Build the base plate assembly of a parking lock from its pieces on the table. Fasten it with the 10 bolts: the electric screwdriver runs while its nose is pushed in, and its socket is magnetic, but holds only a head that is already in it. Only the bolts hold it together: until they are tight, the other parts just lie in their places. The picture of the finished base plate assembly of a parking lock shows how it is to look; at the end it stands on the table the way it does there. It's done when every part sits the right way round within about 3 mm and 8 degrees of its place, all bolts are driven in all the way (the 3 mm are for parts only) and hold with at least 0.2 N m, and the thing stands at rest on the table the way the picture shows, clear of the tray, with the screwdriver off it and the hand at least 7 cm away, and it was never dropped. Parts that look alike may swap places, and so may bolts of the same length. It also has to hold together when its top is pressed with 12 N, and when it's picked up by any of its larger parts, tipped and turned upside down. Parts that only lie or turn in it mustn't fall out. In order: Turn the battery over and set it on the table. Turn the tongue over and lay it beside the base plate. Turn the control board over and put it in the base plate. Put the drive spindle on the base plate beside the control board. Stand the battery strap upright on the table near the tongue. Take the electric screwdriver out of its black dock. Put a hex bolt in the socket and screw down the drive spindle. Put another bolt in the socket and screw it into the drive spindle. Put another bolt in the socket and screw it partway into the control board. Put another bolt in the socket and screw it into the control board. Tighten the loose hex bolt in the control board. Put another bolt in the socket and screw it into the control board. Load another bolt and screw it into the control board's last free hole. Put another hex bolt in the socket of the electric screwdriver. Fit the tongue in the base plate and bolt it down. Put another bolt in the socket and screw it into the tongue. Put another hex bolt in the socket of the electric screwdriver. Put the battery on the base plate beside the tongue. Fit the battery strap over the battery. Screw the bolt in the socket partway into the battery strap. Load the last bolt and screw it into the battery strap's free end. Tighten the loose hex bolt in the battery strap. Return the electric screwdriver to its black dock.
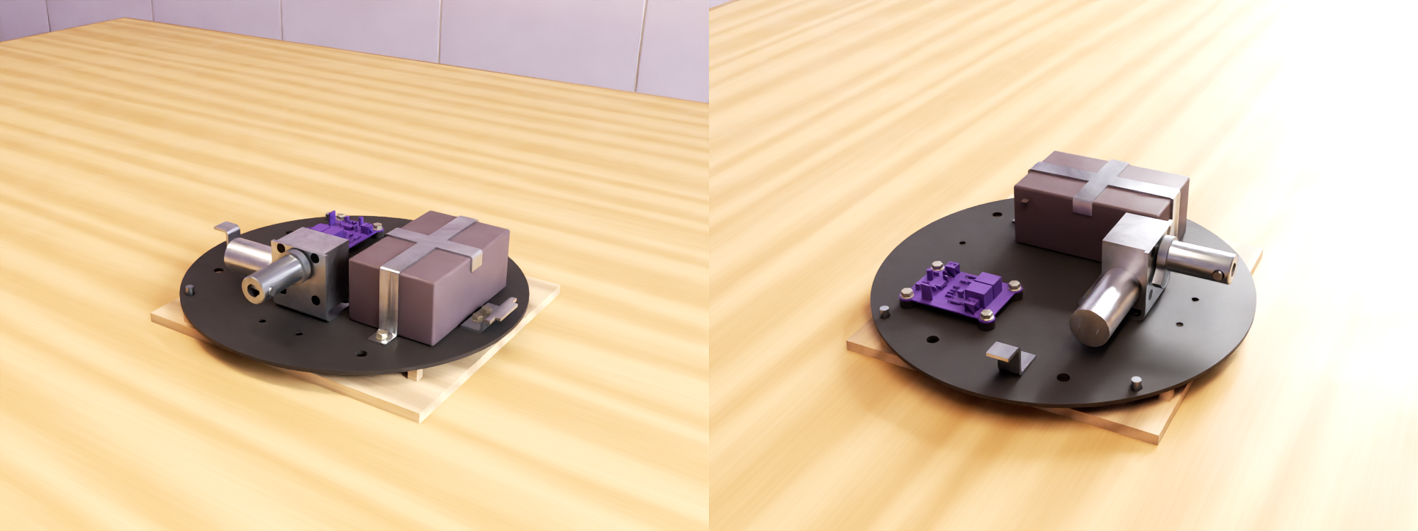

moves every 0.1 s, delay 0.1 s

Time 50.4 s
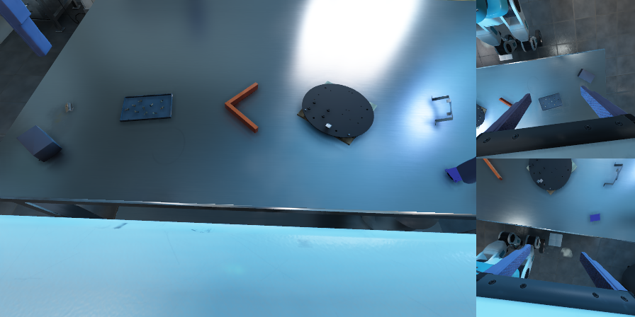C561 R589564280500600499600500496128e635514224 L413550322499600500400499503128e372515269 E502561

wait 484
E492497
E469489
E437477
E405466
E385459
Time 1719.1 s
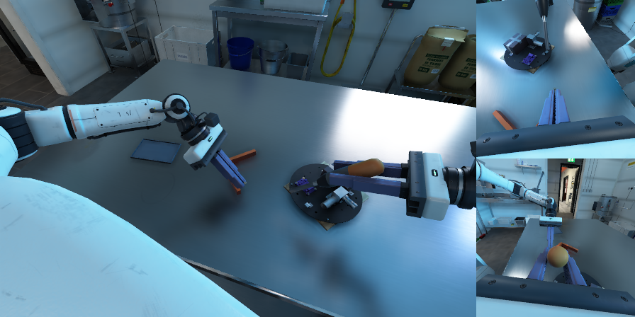C547 R548592325415532543547508588034e614564222 L505626340562573472463496407003e401559318 E533547

R490508495503497504500 L537501481498501488500
R490508500 L528504487499501492500e510513502
R492508503 L519506493500500495500
R495505502 L511505496
R498502501 L505504497
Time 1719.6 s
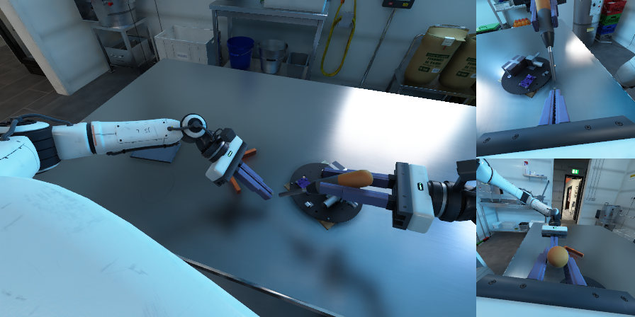C547 R543596323412526541544507590034e611570222 L522627332573561470461500408003e408567318 E533548

R499501500 L501503499
hold
hold
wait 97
R500500501
R499502502
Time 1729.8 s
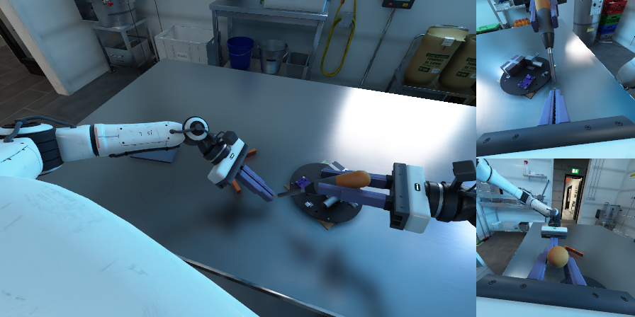C547 R543596324413526541544507590034e611571222 L522628332573561470462500408003e408567318 E533548

R498504502
R497506503
R497506503
R496504502
R497504501 L500500500500500500509
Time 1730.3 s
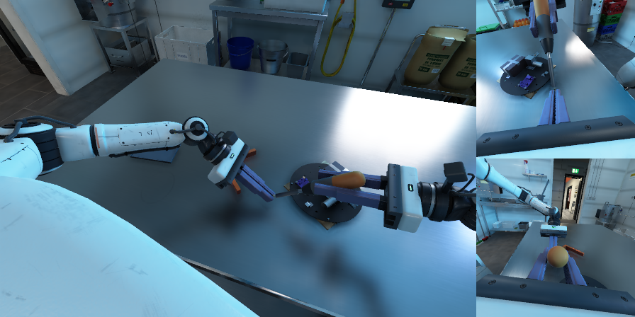C547 R542599325412526541544507590034e609572223 L522628332573561470462500408003e408567318 E533547

R498505501 L501499500500500500509
R498505501
R497504500
R497503500
hold
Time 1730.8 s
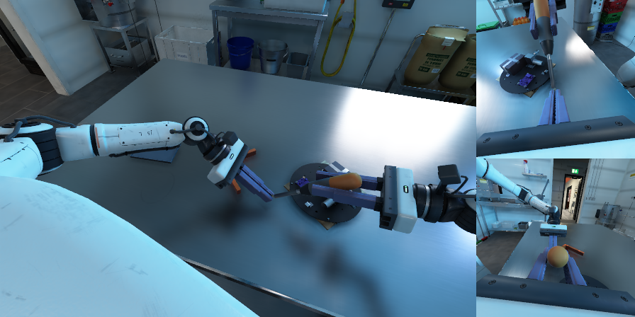C547 R541601326413526541544507590034e608573224 L522628333572562470462500408003e408567318 E533548

R498502499
R498502499
R499501499
R500499498
R502495498
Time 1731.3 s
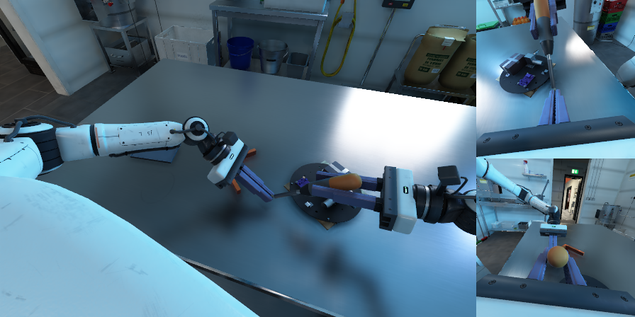C547 R542601325413526541544506590034e608573224 L522628333572562470462500408003e408567319 E533547

R503492498 L502497499
R503491499
R502491499
R501493499
hold
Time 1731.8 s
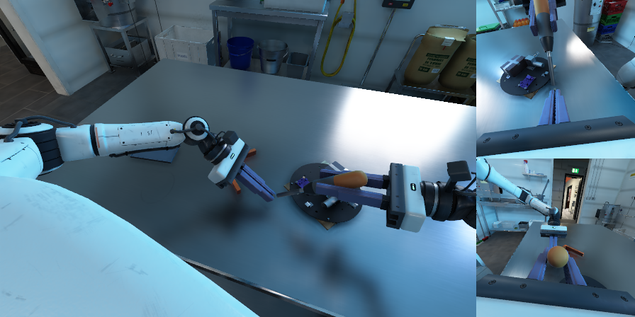C547 R543597324413526541544507590034e610571223 L523627332573561470462500408003e408567319 E533548

hold
hold
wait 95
R500500500
R499502500
R498504500
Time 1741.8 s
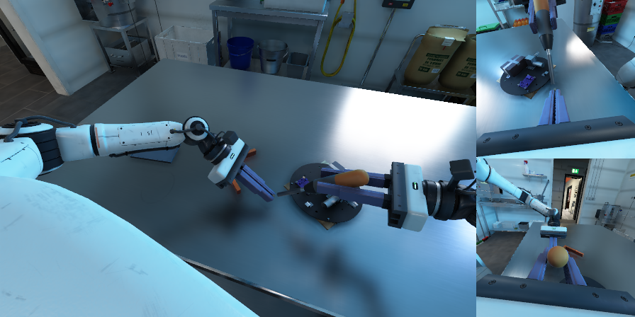C547 R543597325413526541544507590034e610571223 L523628332573561470462500408003e408567319 E533547

R497505501
R497505501
R497504501
R498503500
R498504500
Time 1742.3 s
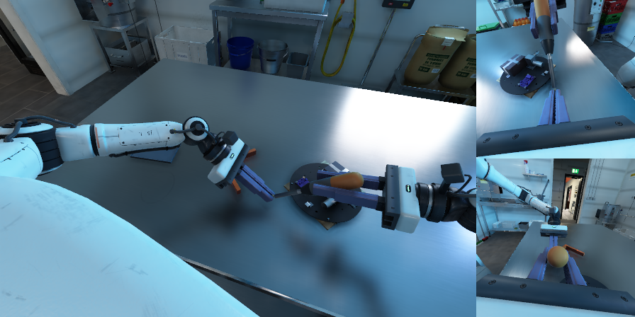C547 R542599325412526541544507590034e609572223 L522628332573562470462500408003e408567318 E533547

R497505500
R497504501
R497504500
R498503500
hold
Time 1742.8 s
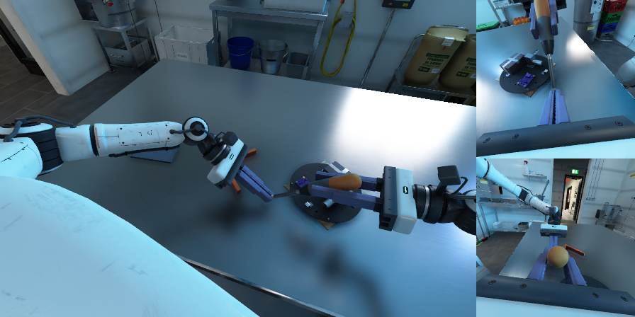C547 R541601325412525541544507590034e608573223 L522629332572562470462500408003e408567318 E533548

R499503499
R499501499
R500499498
R502496498
R503493498
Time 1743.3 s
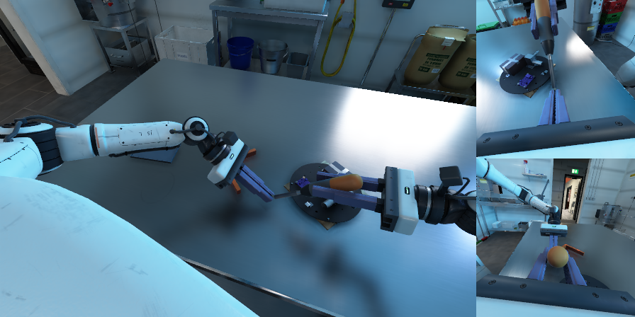C547 R542600325413526541544506590034e609573223 L522628332572562470462500408003e408567318 E533548

R504490499
R504490500
R502494500
hold
R500498500
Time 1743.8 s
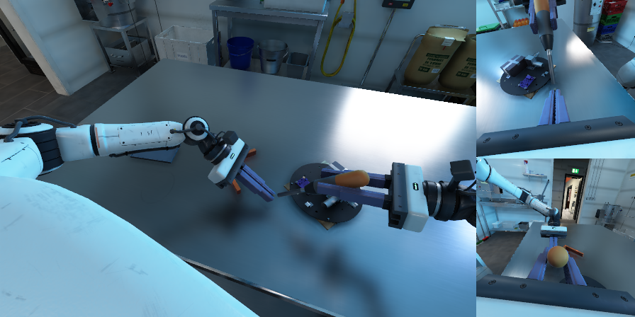C547 R543597324413526541544507590034e610571222 L523627332573561470462500408003e408567318 E533547

hold
hold
hold
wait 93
R500501500
R499502500
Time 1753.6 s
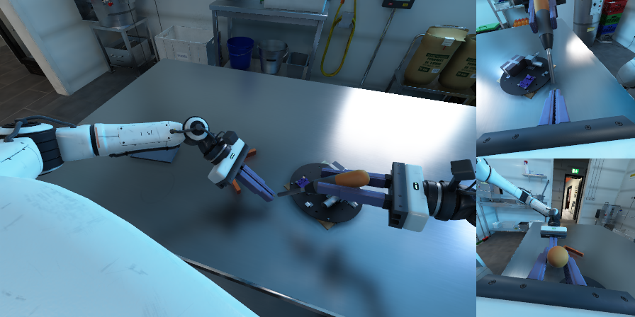C547 R543597324413526541544507590034e610571222 L523628332573561470462500408003e408567318 E533548

R497504499
R495505500
R496505501
R497504501
R498504501
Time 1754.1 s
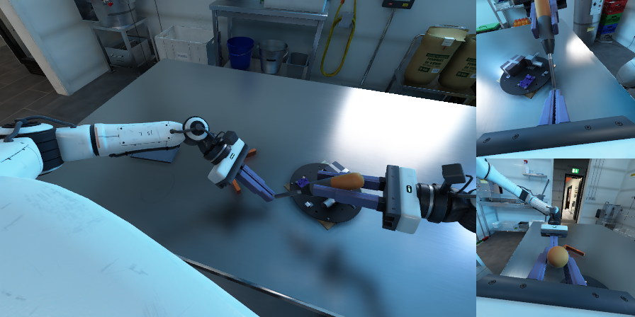C547 R542599325413526541544507590034e609572223 L522628332573562470462500408003e408567318 E533547

R497505501
R497505501
R497504501
hold
hold
R498503500
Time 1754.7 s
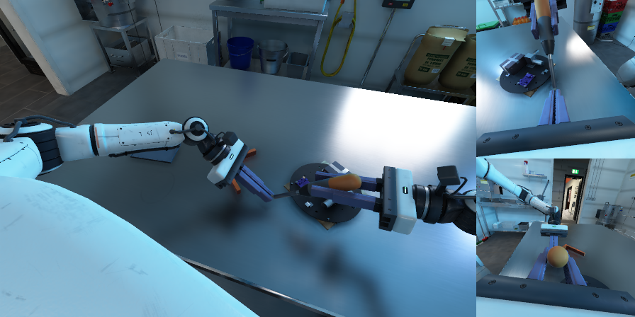C547 R541601325412525541544507590034e608573223 L522629333572562470462500408003e408567318 E533547

hold
R499501500
R501498499
R503495498
R504491497
R504489498
R503490500
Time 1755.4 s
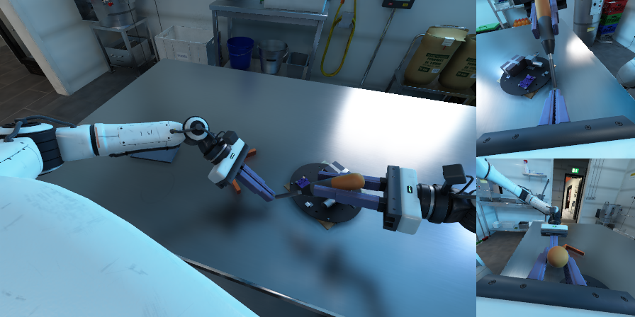C547 R542598324413526541544507590034e610571222 L523627332573561470462500408003e408567319 E533548

hold
hold
hold
hold
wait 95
R500497499 L498499501
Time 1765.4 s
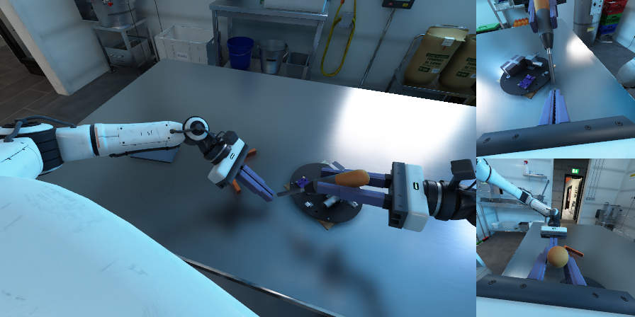C547 R543596324413526541544507590034e610570222 L523628332573561470462500408003e408567318 E533548

R500494498 L496498501
R502490494499501498500 L490495504500500501500
R506486489497501494500 L483493508500500503500
R512484480495501489500 L474494513501500506500
R519485471493501485500 L466498519501499510500
